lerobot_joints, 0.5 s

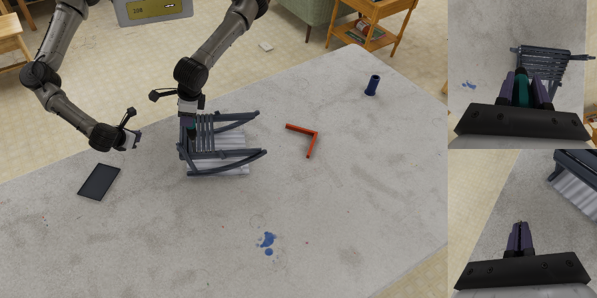R joints 57 37 -74 78 112 -87 79, 484 -167 119, -51 51 -69, 71 71 0, 2. L joints 101 10 -112 66 -63 71 -56, 621 12 298, -6 -16 -99, -96 27 1, 30. Torso joints 377. Base. Camera 1390 -57 1064, -62 15 -77, 26 97 -2
{"right_j1.pos": 56.6, "right_j2.pos": 37.1, "right_j3.pos": -73.9, "right_j4.pos": 78.2, "right_j5.pos": 112.0, "right_j6.pos": -87.2, "right_j7.pos": 78.6, "right_grip.pos": 2, "left_j1.pos": 101.0, "left_j2.pos": 9.9, "left_j3.pos": -112.2, "left_j4.pos": 65.6, "left_j5.pos": -62.9, "left_j6.pos": 71.4, "left_j7.pos": -56.2, "left_grip.pos": 32, "t1.pos": 376.8, "forward.pos": 0.0, "left.pos": 0.0, "turn_left.pos": 0.0}

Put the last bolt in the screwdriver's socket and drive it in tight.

{"right_j1.pos": 56.6, "right_j2.pos": 37.1, "right_j3.pos": -73.9, "right_j4.pos": 78.1, "right_j5.pos": 112.0, "right_j6.pos": -87.2, "right_j7.pos": 78.6, "right_grip.pos": 5, "left_j1.pos": 101.0, "left_j2.pos": 9.9, "left_j3.pos": -112.2, "left_j4.pos": 65.7, "left_j5.pos": -63.0, "left_j6.pos": 71.3, "left_j7.pos": -56.3, "left_grip.pos": 0, "t1.pos": 376.8, "forward.pos": 0.0, "left.pos": 0.0, "turn_left.pos": 0.0}
